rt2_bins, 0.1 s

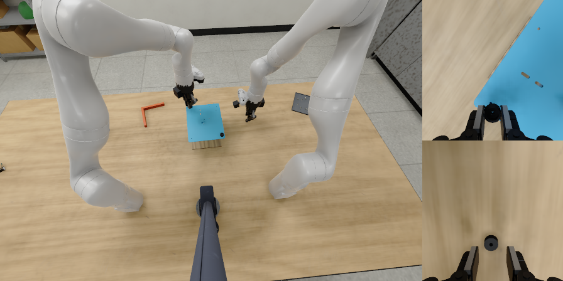R 444 -253 51, 0 0 -100, 100 0 0, 31. L 463 57 159, 0 0 -100, -81 -59 0, 17. Camera -96 -5 807, 47 -4 -88, -8 -100 0

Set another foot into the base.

0 128 128 128 128 128 128 164 128 129 126 128 128 128 226
